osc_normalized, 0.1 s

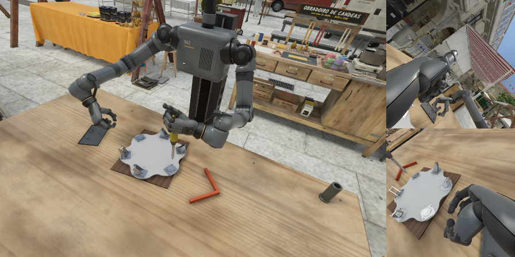R 534 -218 88, -57 54 -62, 82 47 -34, 2, tips 17 33 108, 25 60 109, 6 44 75, -13 40 67. L 532 76 288, -36 -92 14, -93 34 -14, 0, tips 70 -93 79, 24 -37 70, 6 -36 69, -12 -33 65. Camera 1036 404 690, -72 -30 -63, -46 88 11

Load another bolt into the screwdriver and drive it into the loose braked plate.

[0.031, -0.062, -0.014, -0.059, -0.096, 0.130, 0.95, 0.000, 0.000, 0.000, 0.000, 0.000, 0.000, 0.000, 0.000, 0.000, 0.000, 0.000, 0.000, 0.000, 0.000, -0.057, 0.000, 0.000, 0.000, 1.00, 0.000, 0.000, 0.000, 0.000, 0.000, 0.000, 0.000, 0.000, 0.000, 0.000, 0.000, 0.000]
